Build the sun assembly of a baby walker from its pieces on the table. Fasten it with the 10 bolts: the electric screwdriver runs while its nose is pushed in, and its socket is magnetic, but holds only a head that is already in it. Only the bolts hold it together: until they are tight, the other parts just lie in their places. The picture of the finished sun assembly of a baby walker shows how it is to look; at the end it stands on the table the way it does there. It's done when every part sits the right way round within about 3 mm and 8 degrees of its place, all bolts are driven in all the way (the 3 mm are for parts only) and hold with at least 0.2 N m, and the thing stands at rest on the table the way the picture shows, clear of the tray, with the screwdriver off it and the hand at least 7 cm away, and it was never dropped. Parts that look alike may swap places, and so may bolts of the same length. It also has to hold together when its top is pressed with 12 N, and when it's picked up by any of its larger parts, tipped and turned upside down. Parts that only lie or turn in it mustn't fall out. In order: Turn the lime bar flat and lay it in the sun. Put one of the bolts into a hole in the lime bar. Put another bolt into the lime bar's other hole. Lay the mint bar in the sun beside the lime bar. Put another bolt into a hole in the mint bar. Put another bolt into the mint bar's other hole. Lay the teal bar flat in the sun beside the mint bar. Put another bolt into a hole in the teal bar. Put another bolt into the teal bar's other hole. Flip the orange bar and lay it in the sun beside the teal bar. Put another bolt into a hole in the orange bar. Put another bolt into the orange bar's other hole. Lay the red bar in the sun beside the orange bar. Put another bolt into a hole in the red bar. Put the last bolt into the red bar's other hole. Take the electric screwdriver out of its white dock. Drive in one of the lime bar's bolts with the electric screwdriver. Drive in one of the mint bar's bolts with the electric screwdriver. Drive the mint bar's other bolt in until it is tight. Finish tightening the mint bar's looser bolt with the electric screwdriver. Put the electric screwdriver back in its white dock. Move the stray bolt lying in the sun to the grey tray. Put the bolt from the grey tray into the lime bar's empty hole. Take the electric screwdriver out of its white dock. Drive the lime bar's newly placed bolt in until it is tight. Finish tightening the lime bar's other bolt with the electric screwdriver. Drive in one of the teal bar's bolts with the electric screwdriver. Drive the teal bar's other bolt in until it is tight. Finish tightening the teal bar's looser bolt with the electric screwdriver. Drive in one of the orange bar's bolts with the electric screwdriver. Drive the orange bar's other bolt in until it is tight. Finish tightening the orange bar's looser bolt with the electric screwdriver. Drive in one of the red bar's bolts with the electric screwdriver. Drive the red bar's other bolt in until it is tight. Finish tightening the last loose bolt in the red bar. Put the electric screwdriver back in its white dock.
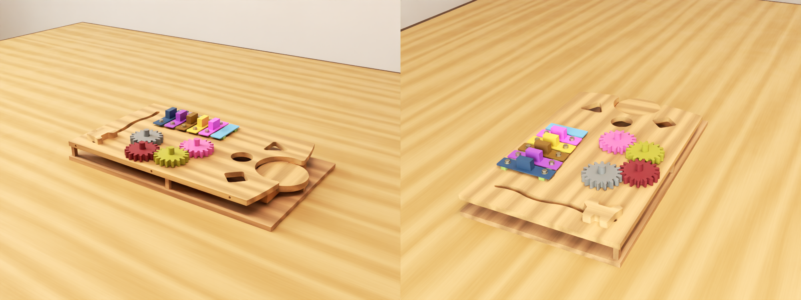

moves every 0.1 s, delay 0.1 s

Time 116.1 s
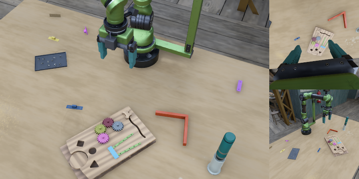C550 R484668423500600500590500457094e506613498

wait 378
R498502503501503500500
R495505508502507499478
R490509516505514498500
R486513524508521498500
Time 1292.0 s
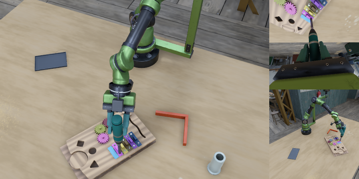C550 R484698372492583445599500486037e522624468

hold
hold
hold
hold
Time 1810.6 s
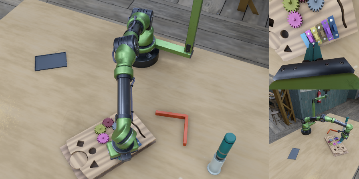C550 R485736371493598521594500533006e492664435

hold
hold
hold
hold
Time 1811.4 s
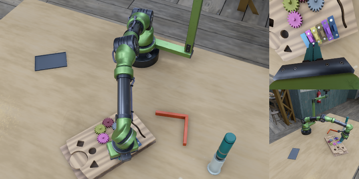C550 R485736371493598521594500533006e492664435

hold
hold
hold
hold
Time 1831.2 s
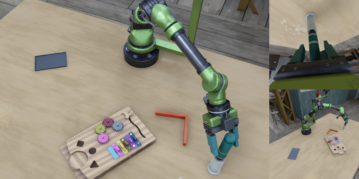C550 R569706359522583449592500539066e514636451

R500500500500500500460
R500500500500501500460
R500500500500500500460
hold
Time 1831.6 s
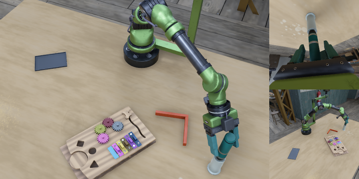C550 R569706359522583448592500538066e514636450

R500500500500500500500
R500500500500500500460
R500500500500500500463
hold
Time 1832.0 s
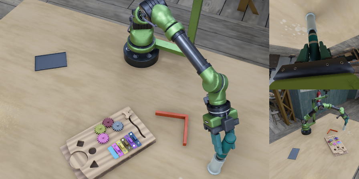C550 R569706359522583448592500539037e514636450

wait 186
R500496500
R500490500
R500476500
R499462500
R498454500
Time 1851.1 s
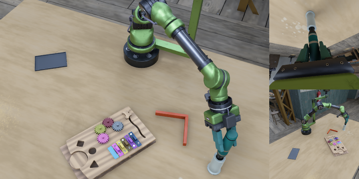C550 R569699359522583449592500539037e514635451

R498451500
R490460502500502500500
R473480505502505501500e488491509
R457495506503508501500
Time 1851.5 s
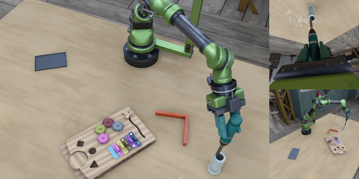C550 R565681360520583449593500537037e514632455

R450502506503509501500
R448504507503509501500
R447504507502509501500
R447503507501509501500
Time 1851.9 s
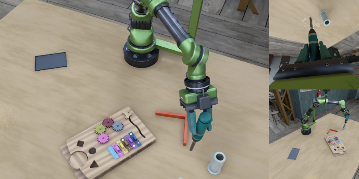C550 R543682363512586451597500524037e505626462

R447503507501510501500
R448503508501510500500
R448504508499509500500
R448504508498509500500
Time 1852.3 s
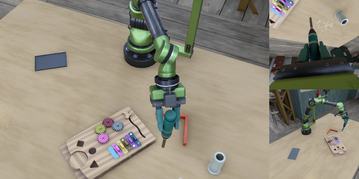C550 R522684366506587450599500511037e499622469

R448504509498510500500
R447504509498510500500
R447503509497510501500
R454505509497508501500
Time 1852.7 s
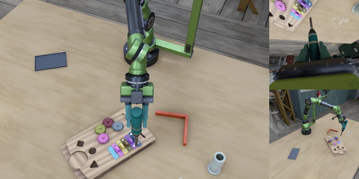C550 R496686371497585447600500494037e495619477

R465509507497506500500
R477513504498504500500
R491515502
R499513501
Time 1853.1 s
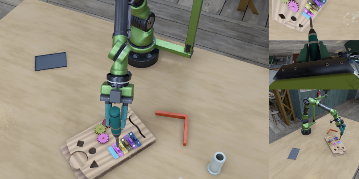C550 R482691374492582444599500486037e492619480

R500509501
R500504501
hold
R500499500
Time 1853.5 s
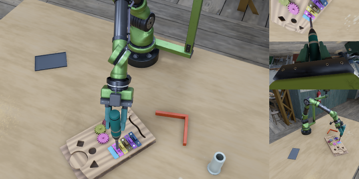C550 R482695374492583444599500486037e492619479

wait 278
R499499496
R497499489e492506491
R496502486
R497506489
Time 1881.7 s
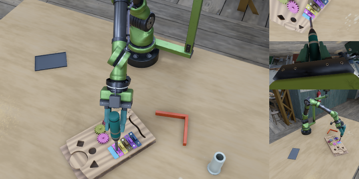C550 R481695372492583444599500486037e490620477

R499507494
R499506498
R500504500
R501502500
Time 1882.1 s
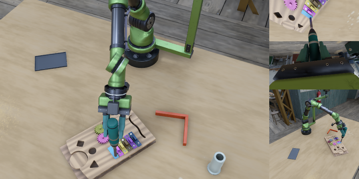C550 R480698369492583444599500486037e488622473

R501502500
R500502500
hold
hold
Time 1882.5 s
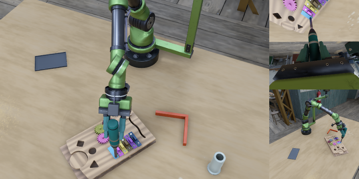C550 R481699368492583444599500486037e489623473

hold
hold
hold
hold
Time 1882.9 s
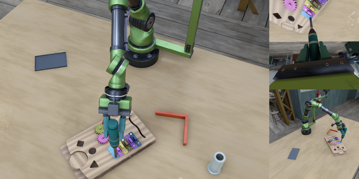C550 R481699368492583444599500486037e488623473

hold
hold
hold
hold
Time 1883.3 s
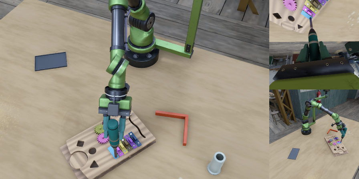C550 R481699368492582444599500486037e488623473

hold
hold
hold
hold
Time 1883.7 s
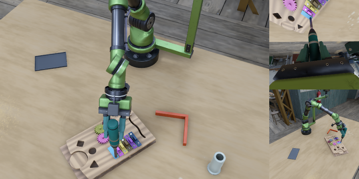C550 R481699368492582444599500486037e488623473

hold
hold
hold
hold
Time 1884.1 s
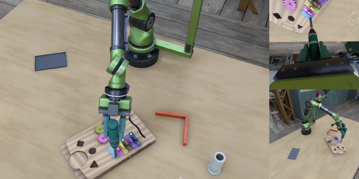C550 R481699368492582444599500486037e488623473

hold
hold
hold
hold
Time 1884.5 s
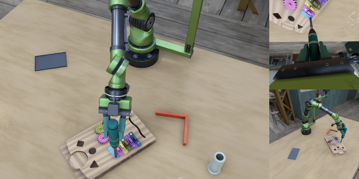C550 R481699368492582444599500486037e488623473

hold
R500501500
hold
hold
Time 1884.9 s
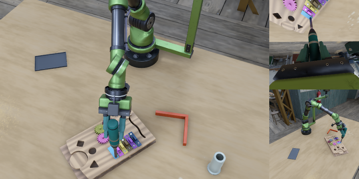C550 R481699368492582444599500486037e488623473

hold
hold
hold
hold
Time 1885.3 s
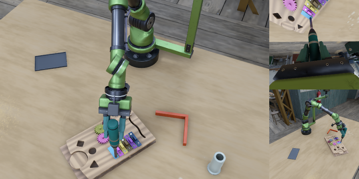C550 R481699368492582444599500486037e488623473

hold
hold
hold
hold
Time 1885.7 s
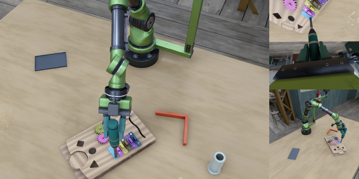C550 R481699368492582444599500486037e488623473

hold
hold
hold
hold
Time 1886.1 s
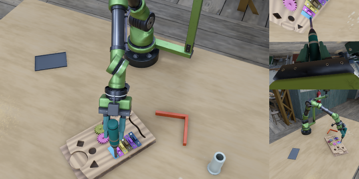C550 R481699368492582444599500486037e488623473

hold
hold
hold
hold
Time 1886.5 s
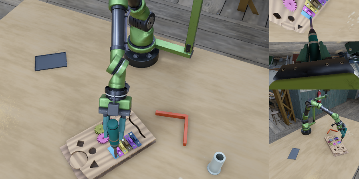C550 R481699368492582444599500486037e488623473

hold
hold
hold
hold
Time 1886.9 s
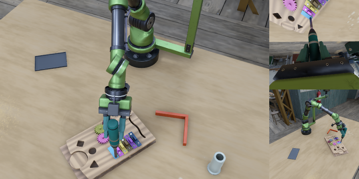C550 R481699368492582444599500486037e488623473

hold
hold
hold
hold
